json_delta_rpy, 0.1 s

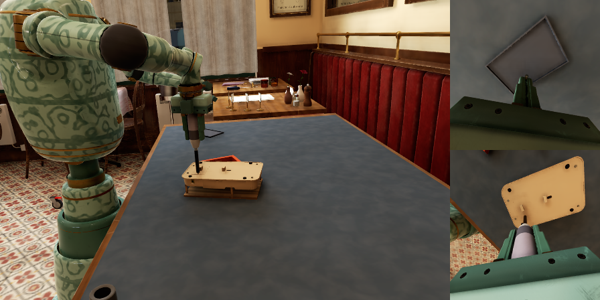R 406 -162 184, 0 3 -100, 94 -34 -1, 33. L 388 520 37, 0 0 -100, -7 -100 0, 2. Base. Camera 474 -1170 465, 2 95 -31, 100 -4 -6

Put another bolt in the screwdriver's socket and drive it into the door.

{"right": {"position": {"x": 0.4, "y": 0.8, "z": 3.3}, "rotation": {"roll": 0.2, "pitch": -0.1, "yaw": 0.1}, "grip": 0.21}, "left": {"grip": 0.00}}
